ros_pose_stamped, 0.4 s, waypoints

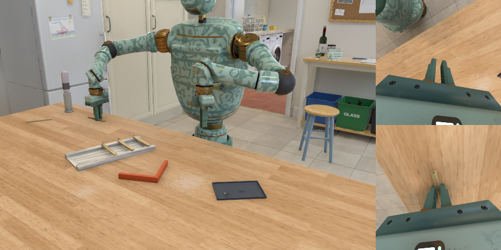R 460 -368 772, 0 0 -100, 100 6 0, 11. L 426 231 862, 0 0 -100, 64 77 0, 13. Base. Camera 1442 899 1286, -76 -56 -33, -59 81 1
right_pose: {position: {x: 0.4597, y: -0.3679, z: 0.7720}, orientation: {x: 0.687, y: 0.727, z: 0.000, w: 0.001}}
right_gripper: {position: 0.0111}
left_pose: {position: {x: 0.4260, y: 0.2312, z: 0.8621}, orientation: {x: -0.342, y: -0.940, z: -0.001, w: 0.001}}
left_gripper: {position: 0.0131}
base: {forward: 0.0000, left: 0.0000, turn_left: 0.000}

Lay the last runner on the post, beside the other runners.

right_pose: {position: {x: 0.4596, y: -0.3686, z: 0.7822}, orientation: {x: 0.687, y: 0.727, z: -0.001, w: 0.001}}
right_gripper: {position: 0.0000}
left_pose: {position: {x: 0.4263, y: 0.2312, z: 0.8620}, orientation: {x: -0.342, y: -0.940, z: -0.001, w: 0.002}}
